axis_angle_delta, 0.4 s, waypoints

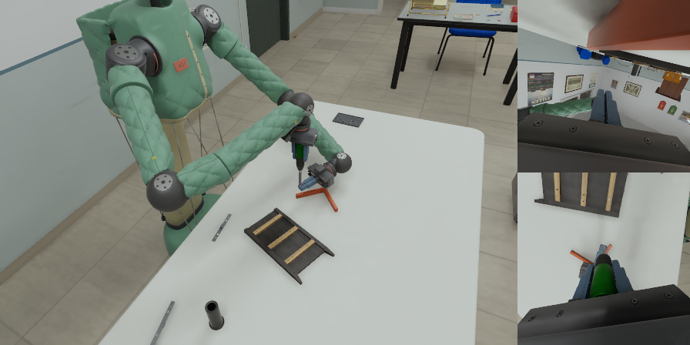R 701 -121 247, 0 0 -100, -100 0 0, 31. L 706 -112 88, -49 -87 -10, 87 -49 0, 2. Camera 1070 -1028 1011, -40 65 -65, 88 46 -8

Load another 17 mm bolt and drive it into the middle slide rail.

right position: 0.0 0.1 -0.7; rotation: -0.93 -0.25 -0.27 0.1; gripper: 0.0
left position: 0.0 0.0 0.0; gripper: 0.0
